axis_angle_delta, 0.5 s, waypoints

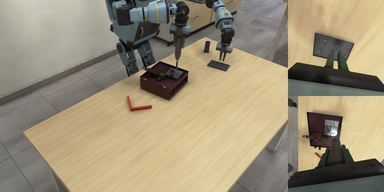R 532 -232 1091, 0 0 -100, 87 49 0, 36. L 587 253 817, 0 -1 -100, 97 25 -1, 13. Base. Camera 1332 -1324 1768, -55 55 -62, 71 70 0

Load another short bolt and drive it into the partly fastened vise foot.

right position: -0.1 0.1 -0.5; rotation: 0.98 -0.10 0.17 0.1; gripper: 0.0
left position: 0.1 -0.1 -2.0; rotation: 0.00 -0.01 -1.00 4.2; gripper: 1.6
base: 0.0 0.0 0.0
